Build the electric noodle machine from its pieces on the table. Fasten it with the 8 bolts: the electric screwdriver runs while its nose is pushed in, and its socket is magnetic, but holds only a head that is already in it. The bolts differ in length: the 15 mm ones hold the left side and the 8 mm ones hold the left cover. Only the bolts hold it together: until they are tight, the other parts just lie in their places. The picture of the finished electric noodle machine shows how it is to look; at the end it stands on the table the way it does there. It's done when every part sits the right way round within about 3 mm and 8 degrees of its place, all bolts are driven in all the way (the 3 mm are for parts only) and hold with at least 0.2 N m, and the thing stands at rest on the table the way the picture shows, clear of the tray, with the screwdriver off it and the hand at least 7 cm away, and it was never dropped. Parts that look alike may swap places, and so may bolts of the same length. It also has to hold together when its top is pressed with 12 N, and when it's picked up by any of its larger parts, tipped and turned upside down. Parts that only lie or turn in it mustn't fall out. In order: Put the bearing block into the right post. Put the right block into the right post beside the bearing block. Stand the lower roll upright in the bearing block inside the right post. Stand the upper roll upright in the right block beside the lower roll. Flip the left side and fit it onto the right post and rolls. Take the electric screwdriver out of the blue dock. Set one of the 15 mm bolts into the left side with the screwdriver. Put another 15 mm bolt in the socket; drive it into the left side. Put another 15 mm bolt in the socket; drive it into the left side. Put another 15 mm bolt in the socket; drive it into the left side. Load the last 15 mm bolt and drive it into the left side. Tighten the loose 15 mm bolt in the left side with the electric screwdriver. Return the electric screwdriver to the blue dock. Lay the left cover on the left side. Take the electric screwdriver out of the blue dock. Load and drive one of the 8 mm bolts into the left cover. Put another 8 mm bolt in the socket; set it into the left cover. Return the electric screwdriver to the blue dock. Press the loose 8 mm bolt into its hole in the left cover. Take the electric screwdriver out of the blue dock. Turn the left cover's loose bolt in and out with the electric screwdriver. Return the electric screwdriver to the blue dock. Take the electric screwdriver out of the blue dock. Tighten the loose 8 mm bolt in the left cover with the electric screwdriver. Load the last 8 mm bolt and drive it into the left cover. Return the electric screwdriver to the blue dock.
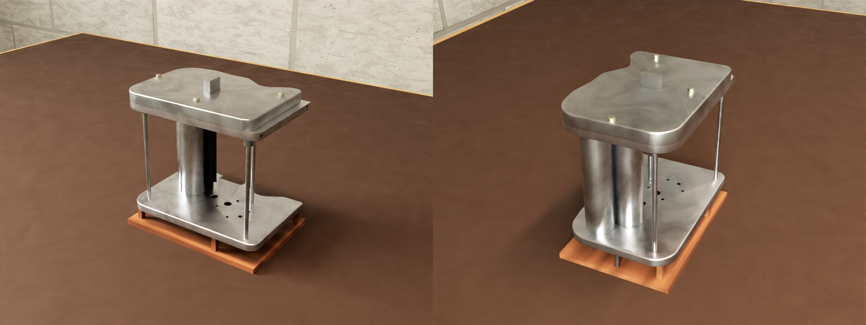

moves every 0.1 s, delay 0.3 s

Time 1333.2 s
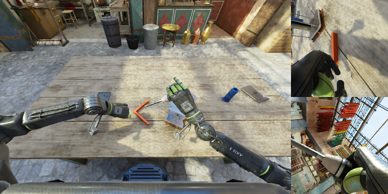C550 R529590336476515596445416499000t515543622i521549625m504545621r488547622l473589609e616606244 L467636328485589543402482503004t517467607i518439608m506457574r490459566l479461560e383579278 E500550

L499503503493485493500
L499503503493485492500
L499503503493485492500
L499504502493485493500
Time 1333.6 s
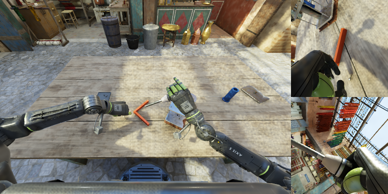C550 R529590336476515596445416499000t515543622i521549625m504545621r488547622l473589609e615606244 L467638329487594530402493482004t517467607i518439608m506457574r490459566l479461560e383581276 E500550

L500504503493485493500
L500503503493485492500
L499503502493485492500
L499503502494486493500
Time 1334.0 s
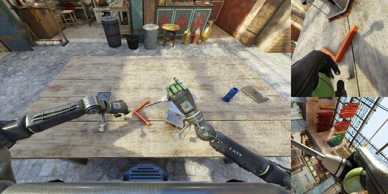C550 R529590336476515596445416499000t515543622i521549625m504545621r488547622l473589609e615606244 L466640330493598517408500460004t517467607i518439608m506457574r490459566l479461560e383583275 E500550

L499502502495487494500
L500500501496490496500
L500500500497494497500
L500500500
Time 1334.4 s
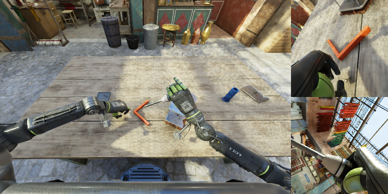C550 R529590336476515596445416499000t515543622i521549625m504545621r488547622l473589609e615606244 L467642331501600507419505441004t517467607i518439608m506457574r490459566l479461560e383586273 E500550

L500500500500499500500
L500499499500499500500
hold
hold
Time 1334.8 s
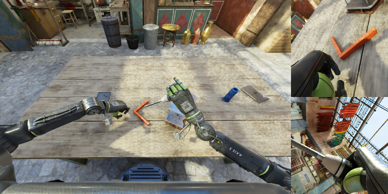C550 R529590336476515596445416499000t515543622i521549625m504545621r488547622l473589609e615606244 L467642331505600503424506435004t517467607i518439608m506457574r490459566l479461560e383587272 E500550

hold
Rt508522490
hold
hold
hold
Rt507522491
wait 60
Rt508523490
hold
hold
hold
hold
hold
hold
hold
hold
hold
hold
hold
hold
hold
L500501499t500498499i500502499
L500503499m500500498r500500498l500500498
L501505499t500498499i500502499m500500497r500500497l500500497
L501507499m500500497
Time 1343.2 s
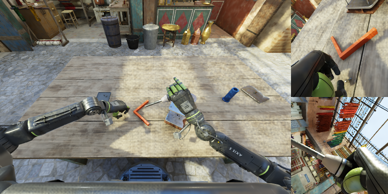C550 R529590336476515596445416499000t515543622i521549625m504545621r488547622l473589609e615606244 L467642331505600503425506434004t517467607i518439608m506457574r490459566l479461560e383587272 E500550

L501507499i500501500m500500497r500500497l500500498
L501506499t500499500l500499498
L501506499m500499498r500499498
L501506499t500499500i500501500
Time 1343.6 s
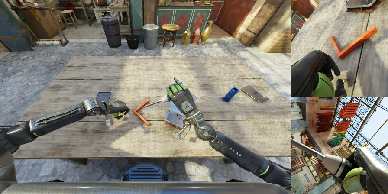C550 R529590336476515596445416499000t515543622i521549625m504545621r488547622l473589609e615606244 L467644331505600503425506434001t517465606i518441607m506457571r490459563l479461557e384588272 E500550

L500506499
L500505499t500500501i500499501m500500503r500500502l500501502
L500503499
L500502499r500500502
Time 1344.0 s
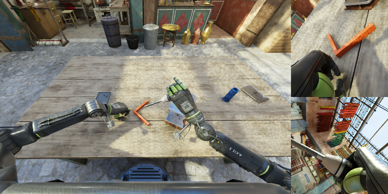C550 R529590336476515596445416499000t515543622i521549625m504545621r488547622l473589609e615606244 L467647331505600503425506434000t517464606i518442607m507456568r490459561l478460555e384590272 E500550

L500502499m500500502r500500502l500500502
Lm500500502r500500502
L500500499m500500502r500500502
Lm500500502l501500501
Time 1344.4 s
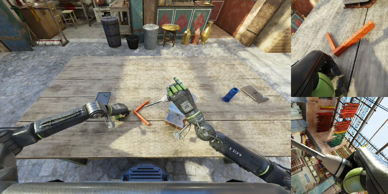C550 R529590336476515596445416499000t515543622i521549625m504545621r488547622l473589609e615606244 L467650331505600503425506434001t517464606i518441608m507456571r490459563l478461557e385590272 E500550

L501501500r500501501
Lt501501500r500501501
hold
L500500499
L500500499
Le499497503
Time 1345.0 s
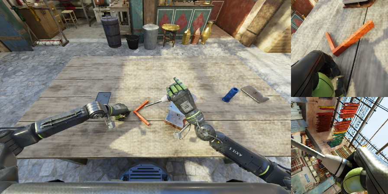C550 R529590336476515596445416499000t515543622i521549625m504545621r488547622l473589609e616606244 L468650331505600503425506435001t517465606i519441608m507456574r490460566l479461559e385591272 E500550

Lt500500501
hold
hold
Lt500500501
Li500501500
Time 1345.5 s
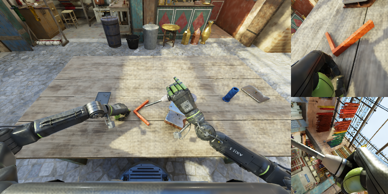C550 R529589336476515596445416499000t515543622i521549625m504545621r488547622l473589609e615606244 L467649331505600503425506435001t518465606i519441608m507456574r490460566l479461559e385589273 E500550

Lt500496501i500505500
hold
Li500505500
L500501500t500498500i500505500
Lt500497500
Lt500501500i500501500
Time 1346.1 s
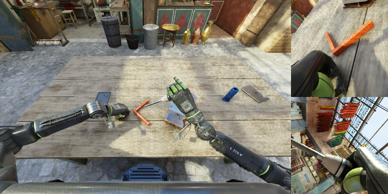C550 R529589336476515596445416499000t515543622i521549625m504545621r488547622l473589609e616606245 L467649331505600503425506435000t517462606i519445608m507456574r490460566l479461559e385589273 E500550

Lt500499498i500502498m500500499r500500499l500500499
Lm500500497r500500497l500500498
L500501499t500498499i500503499l500500497
Li500502500m500500497r500500497
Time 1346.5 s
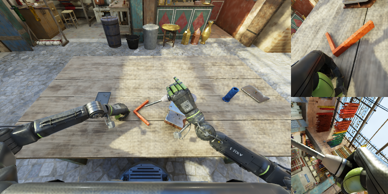C550 R529589336476515596445416499000t515543622i521549625m504545621r488547622l473589609e615606245 L468649331505600503425506435000t517461607i519447608m507456574r490460566l479461559e385589273 E500550

Lm500500497r500499498l500499498
Lr500499498
hold
hold
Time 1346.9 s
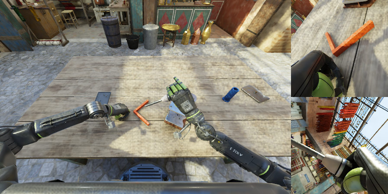C550 R529589336476515596445416499000t515543622i521549625m504545621r488547622l473589609e615606244 L468650331505600503425506435000t517461606i519448607m507456571r490460562l479461556e385589273 E500550

Lt501498500
hold
hold
Lm500500499
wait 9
Lt501497499
Lt501496498i501503498m500500499r500499498l500500499
Lm500500498l500500498
hold
Li500503499r500500499
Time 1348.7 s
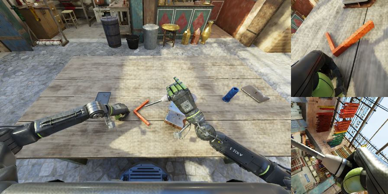C550 R529589336476515596445416499000t515543622i521549625m504545621r488547622l473589609e615606244 L468649331505600503425506435000t517461606i519448608m507456568r490459561l478460555e385589273 E500550

L500500499t501497499
L500499499
L499498499
L499497499
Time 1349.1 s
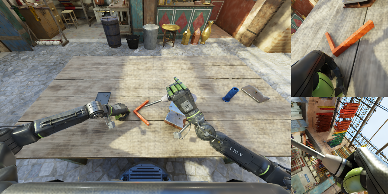C550 R529589336476515596445416499000t515543622i521549625m504545621r488547622l473589609e615606244 L468650331505600503425506435000t518461606i520448607m507456566r490458559l478460553e385589273 E500550

L499495499
L500492499t501496498i501504498
L499489499m500499499r500499499l500499499
L499487499500501501500m500499498r500499498l500499498
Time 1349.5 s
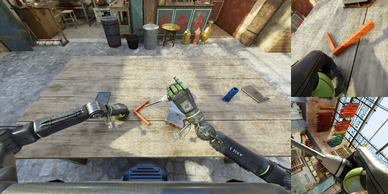C550 R529589336476515596445416499000t515543622i521549625m504545621r488547622l473589609e615606244 L467649331505600503425506435000t518461606i519448608m507456566r490458559l478460553e384589272 E500550

L500487499501502501500m500499498
L501487498502503501500m500500498r500499498
L500488498503504502500t500496498
L500491497504506503500
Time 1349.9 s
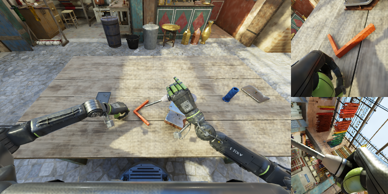C550 R529589336476515596445416499000t515543622i521549625m504545621r488547622l473589609e615606244 L467645331504600503424505435000t518461606i520448608m507455565r490458558l478459552e384588273 E500550

L500494497505507503500
L500495497505507503500
L500496497505507503500
L500497497505507503500
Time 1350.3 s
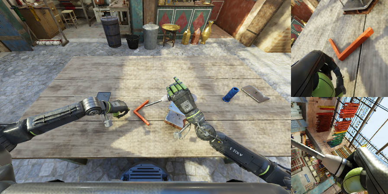C550 R529589336476515596445416499000t515543622i521549625m504545621r488547622l473589609e616606244 L467641330502600507420506440000t518461606i520448608m507455563r490457556l478459551e383585273 E500550

L500497497505507503500i501504497
L500497497505507503500
L500497497505507503500
L500497497505507503500
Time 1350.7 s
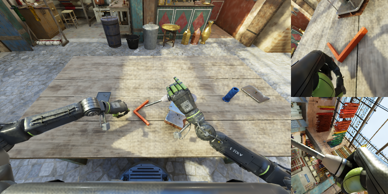C550 R529589336476515596445416499000t515543622i521549625m504545621r488547622l473589609e615606244 L467639329498599515413506450000t518461606i520448608m507455563r490457556l478459551e382584273 E500550

L500496497505507503500
L499496497505507503500
L499497496505507503500
L499497496505507503500
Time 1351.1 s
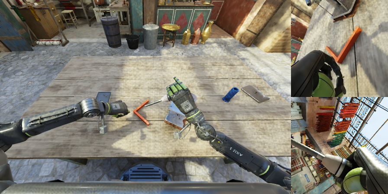C550 R529589336476515596445416499000t515543622i521549625m504545621r488547622l473589609e615606244 L467638329496597522409506459000t518461606i520449608m507455563r490457556l478459551e381583272 E500550

L499497497505507503500
L500497497505507503500
L500497496505507503500
L500497496505507503500
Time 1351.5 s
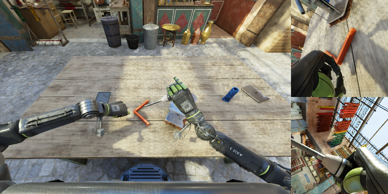C550 R529589336476515596445416499000t515543622i521549625m504545621r488547622l473589609e615606244 L467637328494595530405504469000t518461606i520449608m507455563r490457556l478459551e381582272 E500550

L500497497505507503500
L500497497505507503500
L499497497505507503500
L499497497505507503500
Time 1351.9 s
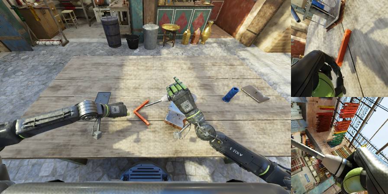C550 R529589336476515596445416499000t515543622i521549625m504545621r488547622l473589609e616606244 L466636327493592538402502479000t518461606i520449608m507455563r490457556l478459551e380581271 E500550

L499497497505507503500
L499497497504507503500
L499497497505507503500
L499497497505507503500
